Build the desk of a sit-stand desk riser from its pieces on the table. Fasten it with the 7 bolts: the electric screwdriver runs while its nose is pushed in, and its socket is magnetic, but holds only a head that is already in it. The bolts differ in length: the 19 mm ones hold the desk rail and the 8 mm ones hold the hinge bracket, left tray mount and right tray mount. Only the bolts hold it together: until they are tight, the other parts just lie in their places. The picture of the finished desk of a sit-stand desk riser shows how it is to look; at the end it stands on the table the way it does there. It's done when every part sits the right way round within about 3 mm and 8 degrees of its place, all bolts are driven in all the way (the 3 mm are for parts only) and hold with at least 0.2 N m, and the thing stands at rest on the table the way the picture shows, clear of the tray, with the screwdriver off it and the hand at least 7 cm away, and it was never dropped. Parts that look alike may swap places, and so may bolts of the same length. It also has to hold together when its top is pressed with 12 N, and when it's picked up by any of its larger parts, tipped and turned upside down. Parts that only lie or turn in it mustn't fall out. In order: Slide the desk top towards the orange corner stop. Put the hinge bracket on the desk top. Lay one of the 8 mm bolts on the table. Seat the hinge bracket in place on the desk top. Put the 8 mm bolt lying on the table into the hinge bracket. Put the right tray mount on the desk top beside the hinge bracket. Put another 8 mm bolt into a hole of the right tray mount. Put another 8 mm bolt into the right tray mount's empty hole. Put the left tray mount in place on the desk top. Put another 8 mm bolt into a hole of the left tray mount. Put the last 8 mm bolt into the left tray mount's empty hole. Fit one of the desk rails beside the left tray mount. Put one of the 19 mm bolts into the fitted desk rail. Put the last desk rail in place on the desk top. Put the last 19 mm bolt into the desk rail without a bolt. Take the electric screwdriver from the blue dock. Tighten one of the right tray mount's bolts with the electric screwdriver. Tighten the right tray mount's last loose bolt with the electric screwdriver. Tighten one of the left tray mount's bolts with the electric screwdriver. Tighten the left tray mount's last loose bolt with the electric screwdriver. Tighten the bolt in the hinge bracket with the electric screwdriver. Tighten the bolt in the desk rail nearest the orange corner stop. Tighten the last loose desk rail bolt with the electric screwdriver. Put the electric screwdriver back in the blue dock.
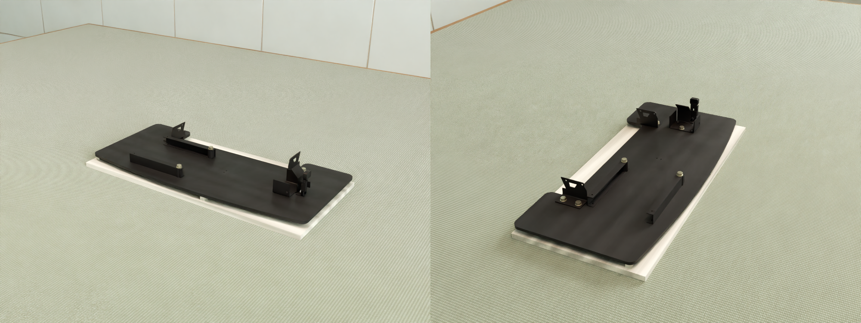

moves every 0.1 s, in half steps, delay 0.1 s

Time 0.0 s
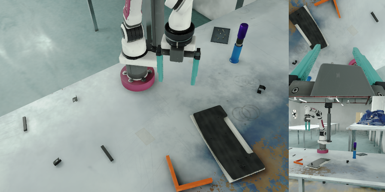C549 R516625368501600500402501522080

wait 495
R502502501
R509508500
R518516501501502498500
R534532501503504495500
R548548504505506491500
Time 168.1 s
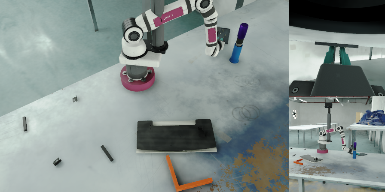C549 R597711532539539584409500542013

R502504501
R502502501
R501504503
hold
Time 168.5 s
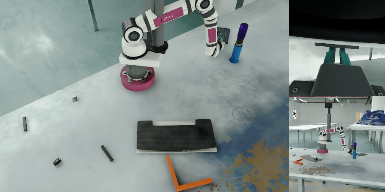C549 R597712532539538584409500542013

R500500500
R499500497
hold
hold
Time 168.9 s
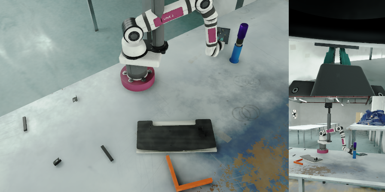C549 R597712532539538584409500542013

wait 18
R500500500500500500487
hold
hold
hold
hold
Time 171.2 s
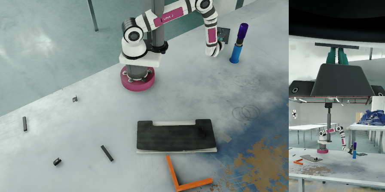C549 R597712532539539584409500542005

hold
hold
hold
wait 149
R498494499
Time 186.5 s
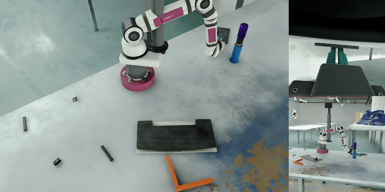C549 R597712532538539584409500542005

R498482499502502501500
R500468488505510507500
R499454474512522516500
R496456450517532523500
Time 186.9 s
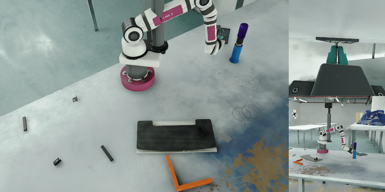C549 R596706529543538582413493549005

R497468420518538526500
R493480402510532519500
R488484399499518506500
R483486403489502499500
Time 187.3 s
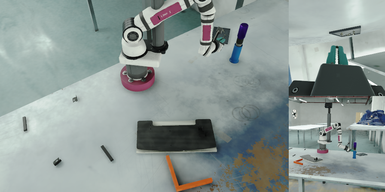C549 R594700511555538574427480565005

R481486404483492493500
R478488405480488491500
R470490403478486490500
R463494403475486491500
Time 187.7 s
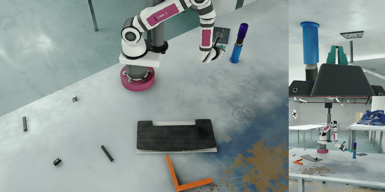C549 R590698494553544573422491562005

R456498407475486491500
R451498408475486491500
R445498410476486493500
R442500412474484492500
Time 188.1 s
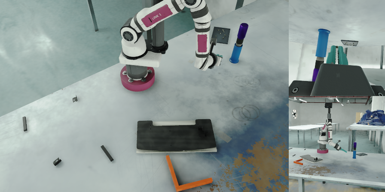C549 R581697474550552569417506555005

R440502416473482491500
R446504421469476490500
R454504426465468485500
R465506432462460481500
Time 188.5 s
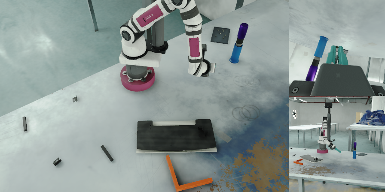C549 R568697455544563564410525536005

R471506433460456477500
R476506432458452476500
R478506428457450478500
R476506424456450480500
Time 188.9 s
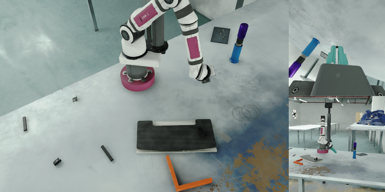C549 R563698441535574558411545496005

R474506416458450481500
R472506411457450483500
R473506409458448485500
R472506406457448487500
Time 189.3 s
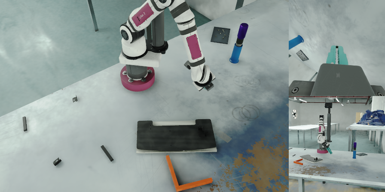C549 R558698426528584547424549458005

R471504401457448487500
R472504395458448490500
R473506393457448494500
R470506389456446496500
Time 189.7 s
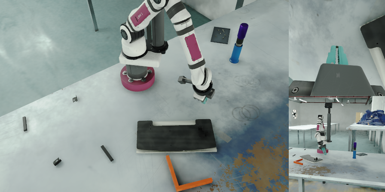C549 R552699403520594528454535418005

R467502387455446498500
R467504392459450500500
R473512402464456503500
R477518423472466505500
